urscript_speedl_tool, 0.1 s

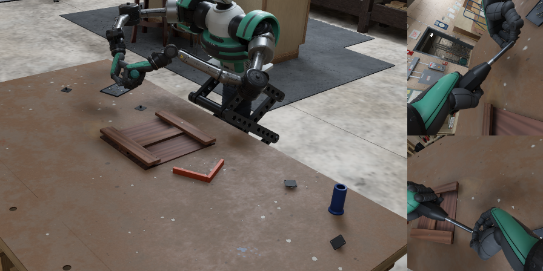R -241 846 2022, 77 50 -39, -64 60 -48, 0, tips 18 40 106, 19 52 107, 6 44 64, -10 42 57, -21 41 52. L -238 815 1862, -29 86 -41, 95 21 -24, 0, tips 37 -65 101, 20 -34 73, 5 -33 72, -9 -28 69, -21 -28 68. Base. Camera 1714, 2 47 88, 100 -5 0

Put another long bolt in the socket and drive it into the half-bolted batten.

speedl(in_tool([-0.016, 0.006, 0.001, 0.00, 0.00, 0.00]), a=5) # right
rq_move(255) # right
set_thumb([0.000, 0.000, 0.000]) # right
set_index([0.000, 0.000, 0.000]) # right
set_middle([0.000, 0.000, 0.000]) # right
set_ring([0.000, 0.000, 0.000]) # right
set_little([0.000, 0.000, 0.000]) # right
speedl(in_tool([0.000, 0.000, 0.000, 0.00, 0.00, 0.00]), a=5) # left
rq_move(255) # left
set_thumb([0.000, 0.000, 0.000]) # left
set_index([0.000, 0.000, 0.000]) # left
set_middle([0.000, 0.000, 0.000]) # left
set_ring([0.000, 0.000, 0.000]) # left
set_little([0.000, 0.000, 0.000]) # left
set_base([0.000, 0.000, 0.00])
